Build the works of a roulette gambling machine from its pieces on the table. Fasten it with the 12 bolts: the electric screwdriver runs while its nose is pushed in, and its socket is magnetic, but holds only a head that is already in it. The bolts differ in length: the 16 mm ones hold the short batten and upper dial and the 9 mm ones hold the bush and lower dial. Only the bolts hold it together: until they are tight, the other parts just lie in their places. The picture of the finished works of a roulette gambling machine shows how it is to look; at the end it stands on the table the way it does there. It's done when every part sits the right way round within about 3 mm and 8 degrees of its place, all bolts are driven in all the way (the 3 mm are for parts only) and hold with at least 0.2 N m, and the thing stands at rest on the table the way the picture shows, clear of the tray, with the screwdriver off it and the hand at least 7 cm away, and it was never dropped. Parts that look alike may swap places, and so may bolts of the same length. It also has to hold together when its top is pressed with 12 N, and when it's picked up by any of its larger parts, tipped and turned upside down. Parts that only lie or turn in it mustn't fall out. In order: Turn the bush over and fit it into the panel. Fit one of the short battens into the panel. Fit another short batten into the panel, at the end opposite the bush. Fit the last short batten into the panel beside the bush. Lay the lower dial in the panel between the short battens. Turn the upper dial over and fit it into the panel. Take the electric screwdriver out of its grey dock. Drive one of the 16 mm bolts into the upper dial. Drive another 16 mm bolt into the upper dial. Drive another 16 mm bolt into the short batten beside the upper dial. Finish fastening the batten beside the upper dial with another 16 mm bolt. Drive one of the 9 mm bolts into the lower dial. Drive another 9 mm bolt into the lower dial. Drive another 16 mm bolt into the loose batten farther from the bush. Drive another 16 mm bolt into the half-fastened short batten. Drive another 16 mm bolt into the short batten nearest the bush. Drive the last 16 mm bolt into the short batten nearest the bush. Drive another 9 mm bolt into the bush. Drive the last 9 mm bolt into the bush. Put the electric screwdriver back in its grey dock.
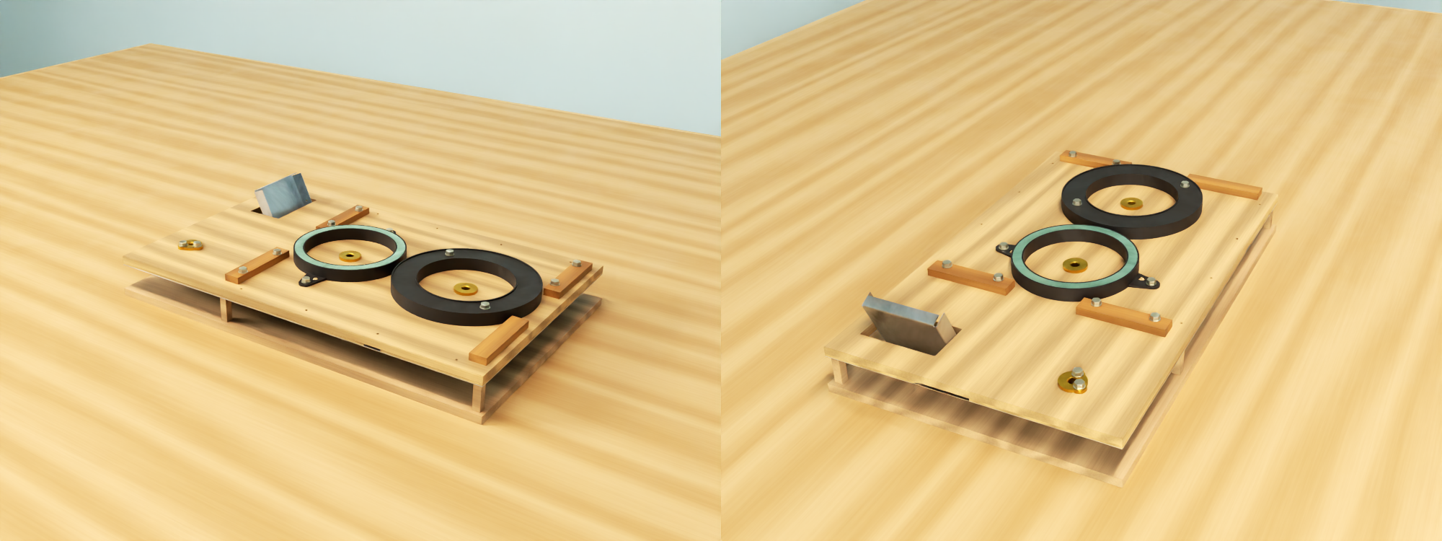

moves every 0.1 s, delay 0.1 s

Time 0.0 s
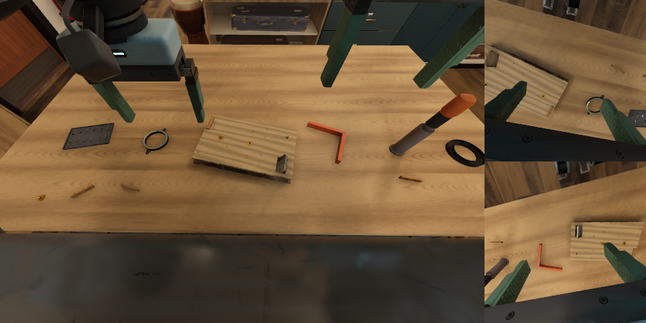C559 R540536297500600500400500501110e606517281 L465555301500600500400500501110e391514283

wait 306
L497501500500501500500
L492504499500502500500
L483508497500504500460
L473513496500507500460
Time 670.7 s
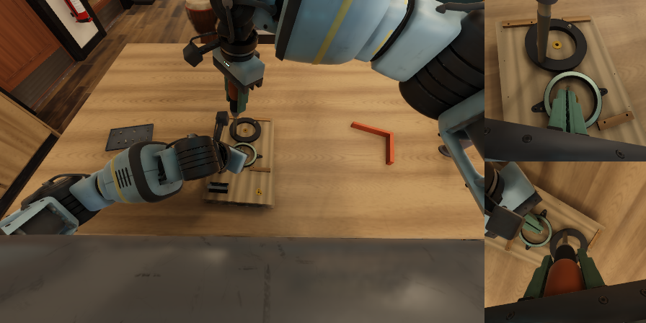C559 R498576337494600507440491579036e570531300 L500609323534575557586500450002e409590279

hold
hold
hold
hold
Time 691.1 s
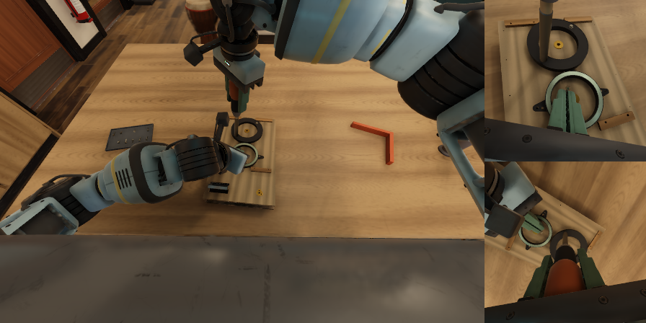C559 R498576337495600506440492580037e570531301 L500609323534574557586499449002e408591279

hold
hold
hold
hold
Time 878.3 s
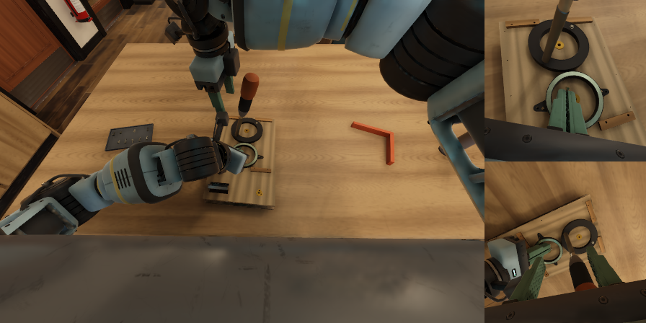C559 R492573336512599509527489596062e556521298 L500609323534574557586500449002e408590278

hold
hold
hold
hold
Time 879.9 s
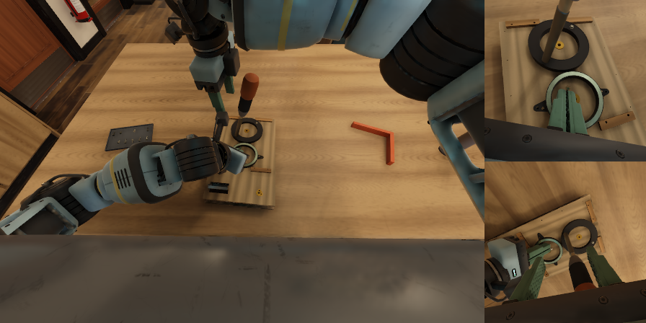C559 R492573336512599509527489596062e556521298 L500609323534574557586500449002e408590278

hold
hold
hold
hold
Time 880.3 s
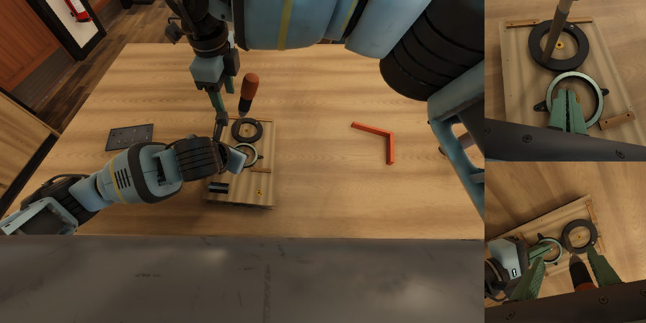C559 R492573336512599509527489596062e556521298 L500609323534574557586500449002e408590278

hold
hold
hold
hold
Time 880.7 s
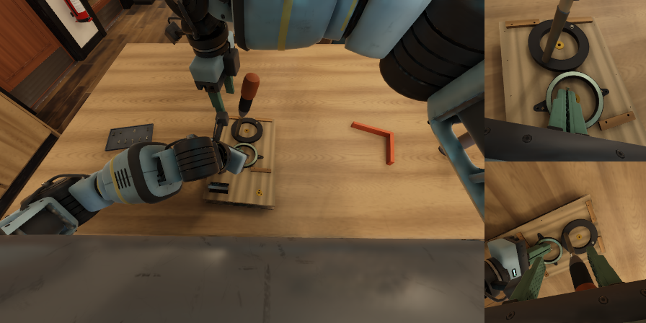C559 R492573336512599509527489596062e556521298 L500609323534574557586500449002e408590278

hold
hold
hold
hold
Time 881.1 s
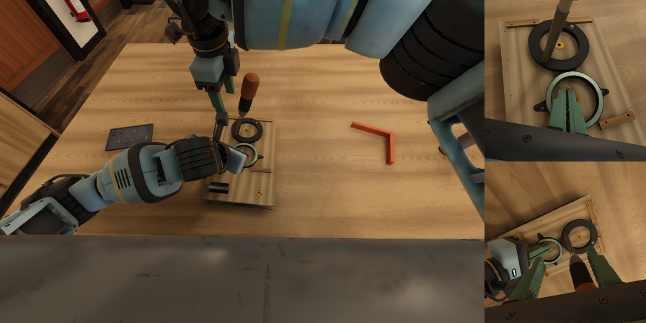C559 R492573336512599509527489596062e556521298 L500609323534574557586500449002e408590278

hold
hold
hold
hold
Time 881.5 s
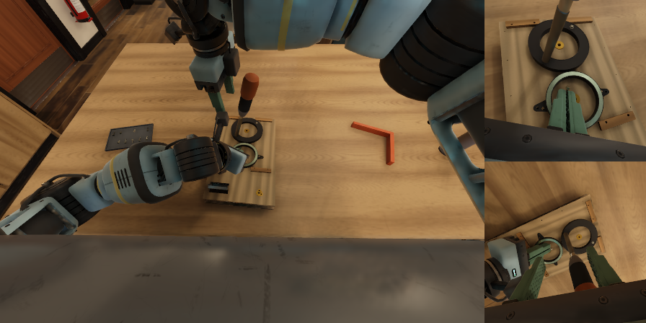C559 R492573336512599509527489596062e556521298 L500609323534574557586500449002e408590278

hold
R500500500500500500540
R500500500500500500540
R500500500500500500534
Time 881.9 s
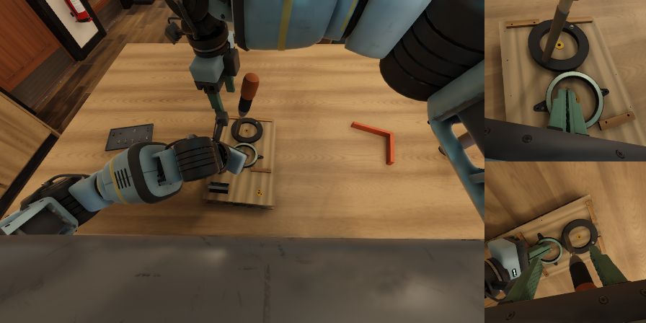C559 R492573336512599509527488596084e556521298 L500609323534574557586500449002e408590278

hold
R499501498499500500500
hold
R500501498
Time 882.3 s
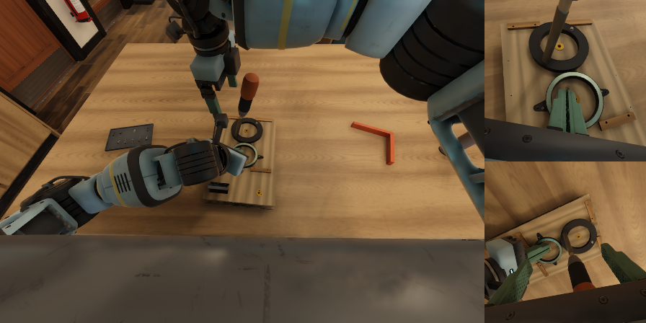C559 R492573336512599508527489596103e556521298 L500609322534573560586501450002e408591277

R500501498500500501500
R502501499500500503500
R504501499499499505500
R507501500499499506500e518499501
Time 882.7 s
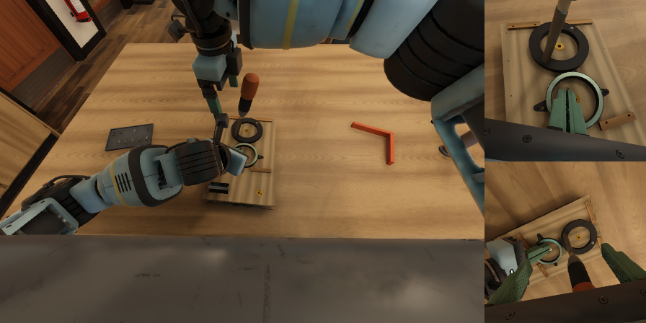C559 R493573336508599508528490596103e559522299 L500609323533573560586502450002e409591278

R509501500499499507500
R511501499499499508467
R512502500499499509500
R512502501499499509500
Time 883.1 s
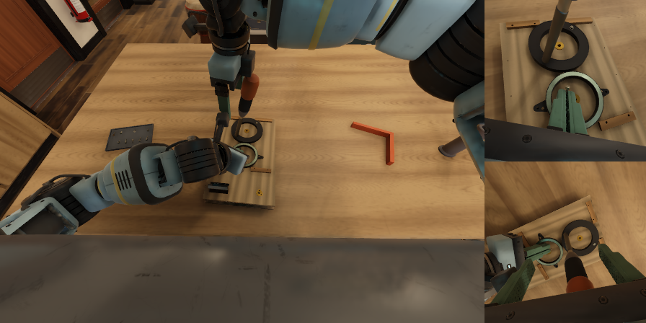C559 R498574336496600507528495596081e569523299 L500609323534574557586500449002e408590278

R511503501499499508500
R510503500499499508500
R510503500499499507500
R508502500499499505500
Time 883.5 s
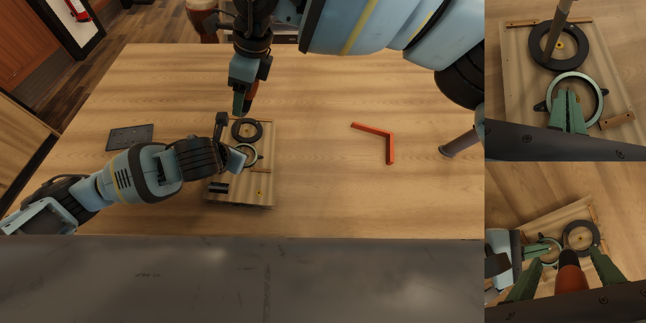C559 R502575337484599506527499596070e580527299 L500609323534574557586500449002e408590278

R505502500499500503500
R503501500500500502500
R501501500500500501500
hold
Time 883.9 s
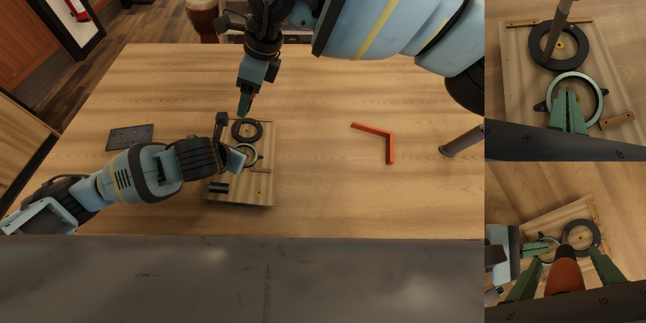C559 R504575336480598505527500596070e583528298 L500609323534574557586500449002e408590278

hold
R500500501500500500460
R500500501500500500460
R500500500500500500460
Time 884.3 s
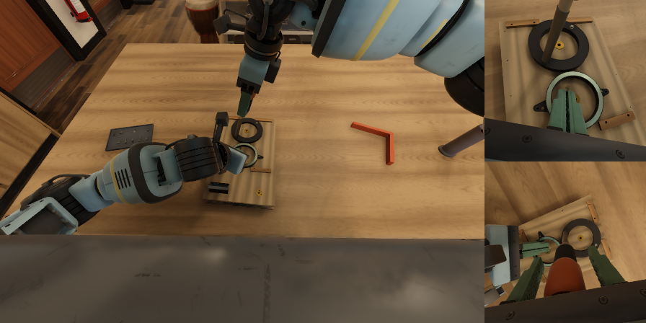C559 R504575337480598505527501596052e583528298 L500609323534574557586500449002e408590278

R500500500500500500460
R500500500500500500463
hold
hold
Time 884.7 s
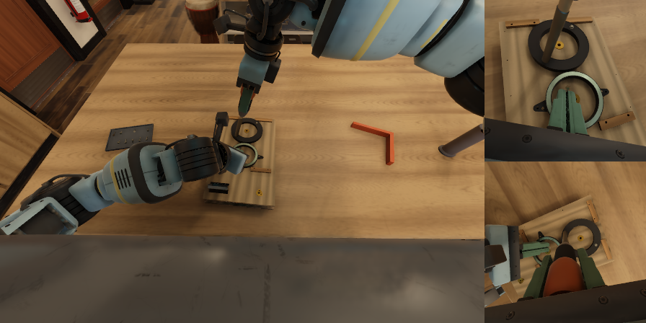C559 R504575337480598505527500596037e583528298 L500609323534574557586500449002e408590278

hold
hold
hold
hold
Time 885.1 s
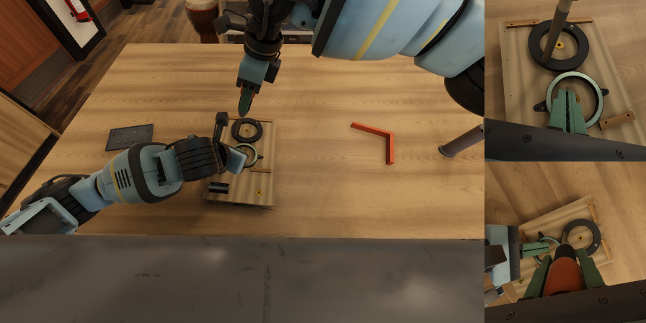C559 R504575337480598505527501596037e583528298 L500609323534574557586500449002e408590278

hold
hold
hold
hold
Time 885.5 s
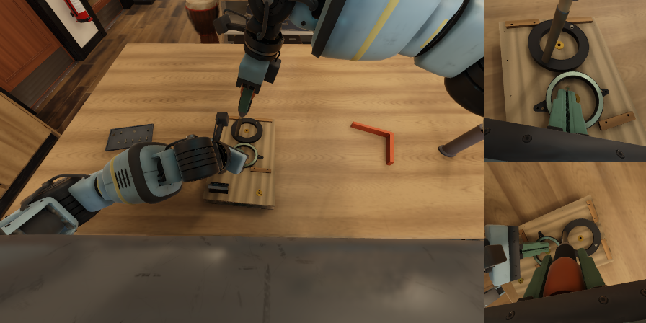C559 R504575337480598505527500596037e583528298 L500609323534574557586500449002e408590278

hold
hold
hold
hold
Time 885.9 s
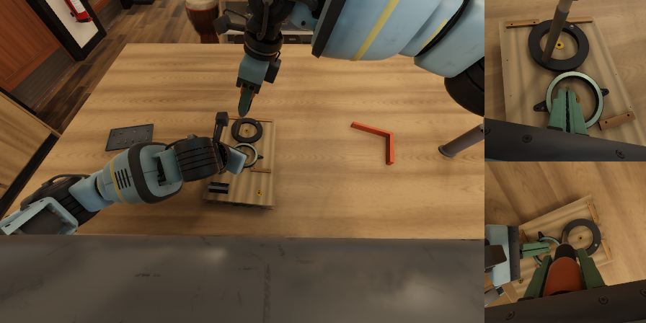C559 R504575337481598505527500596037e583528298 L500609323534574557586500449002e408590278

hold
hold
hold
hold
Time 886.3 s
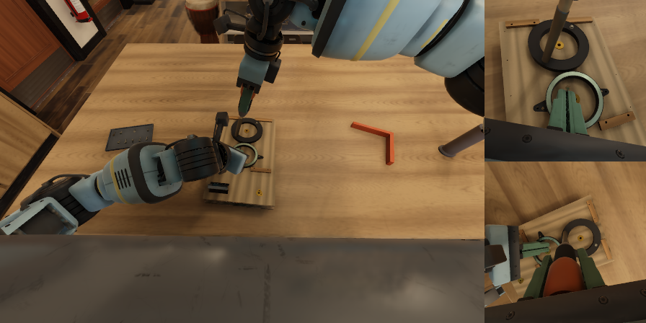C559 R504575337481598505527500596037e583528298 L500609323534574557586500449002e408590278

hold
hold
hold
hold
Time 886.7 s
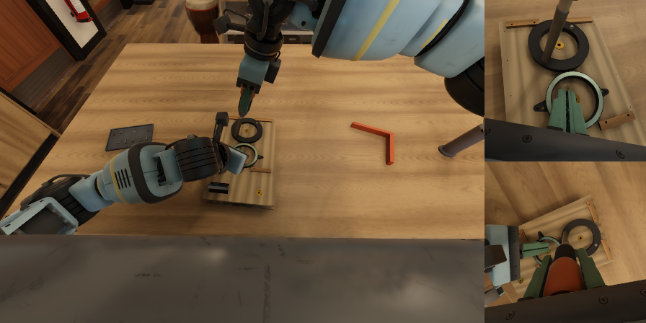C559 R504575337480598505527500596037e583528298 L500609323534574557586500449002e408590278

hold
hold
hold
hold
hold
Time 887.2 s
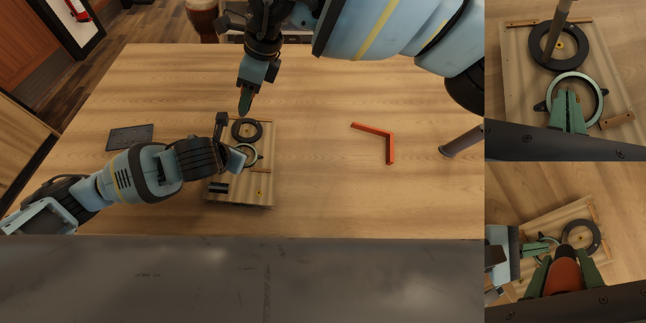C559 R504575337480598505527500596037e583528298 L500609323534574557586500449002e408590278

hold
hold
hold
hold
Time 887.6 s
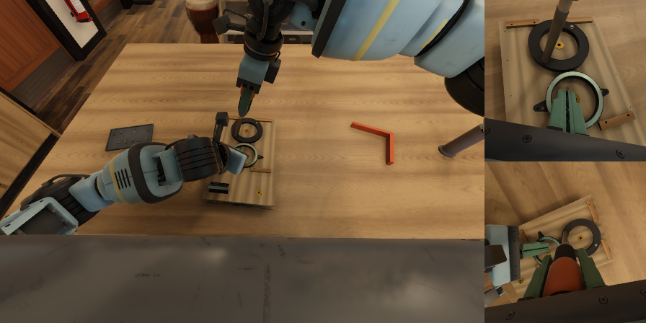C559 R504575337480598505527500596037e583528298 L500609323534574557586500449002e408590278

hold
hold
hold
hold
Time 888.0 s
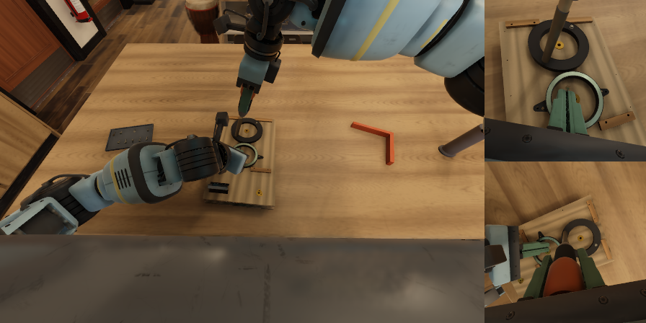C559 R504575337480598505527500596037e583528298 L500609323534574557586500449002e408590278

hold
hold
hold
hold
